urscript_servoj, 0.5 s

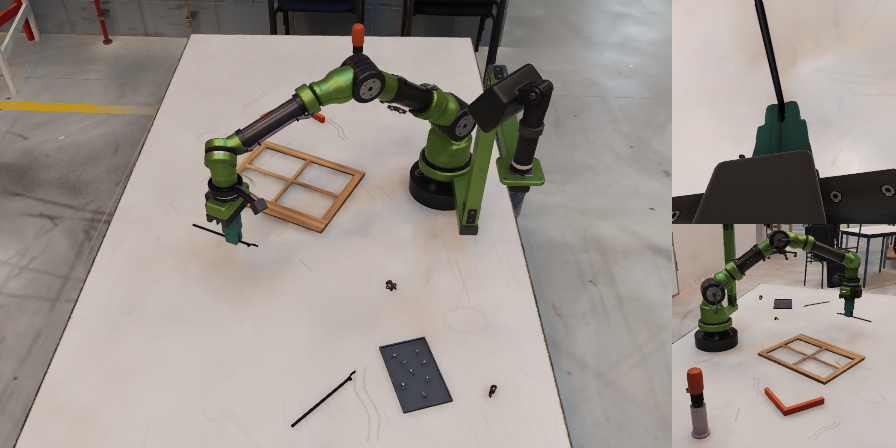R joints -34 50 -9 63 -16 80 26, 479 275 88, 1 1 -100, -39 -92 -1, 4. Camera 219 1229 1043, 3 -72 -69, -100 -4 -1
servoj([-0.6000, 0.8670, -0.1514, 1.0944, -0.2721, 1.3988, 0.4618])
rq_move(243)

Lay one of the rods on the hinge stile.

servoj([-0.4393, 0.6942, -0.1651, 1.3668, -0.2361, 1.2766, 0.3249])
rq_move(255)
